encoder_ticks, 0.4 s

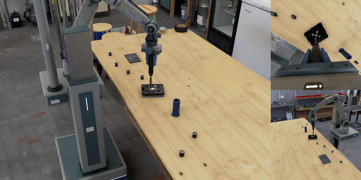R joints 111 22 -10 106 4 54 -75, -170 -416 223, -1 1 -100, -74 -68 0, 35. Torso joints 496. Base. Camera -1564 210 1006, 79 -30 -54, -36 -93 -1
3305,2294,1933,3250,2095,2657,1194,35,496,0,0,2048

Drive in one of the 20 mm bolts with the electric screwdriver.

3305,2297,1934,3255,2096,2650,1193,25,496,0,0,2048
